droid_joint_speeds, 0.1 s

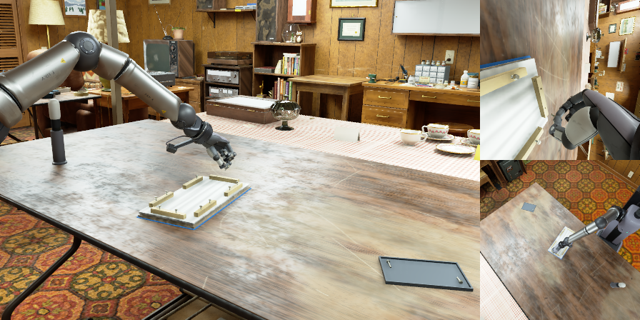R joints 123 8 -29 78 67 -4 -95, 597 -451 59, -2 -58 -82, 100 3 -5, 0, tips 15 34 90, 16 45 91, 6 36 59, -8 34 53. Torso joints 642. Base. Camera -502 -1013 438, 87 42 -27, 43 -90 1

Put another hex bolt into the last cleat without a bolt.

[-2.28, -1.79, -3.30, -0.82, -0.20, -1.39, 4.42, 1.00, 0.000, 0.000, 0.000, 0.000, 0.000, 0.000, 0.000, 0.000, 0.000, 0.000, 0.000, 0.000, 0.000, 0.000, 0.000, 0.00]
